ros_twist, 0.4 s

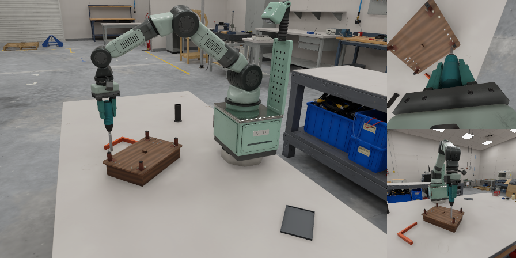R 587 -56 262, 0 0 -100, 96 29 0, 36. Camera 673 1123 659, -33 -87 -37, -94 35 1

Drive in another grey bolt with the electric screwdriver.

twist: {linear: {x: 0.003, y: -0.002, z: -0.005}, angular: {x: 0.00, y: 0.00, z: 0.00}}
gripper: {position: 0.000}
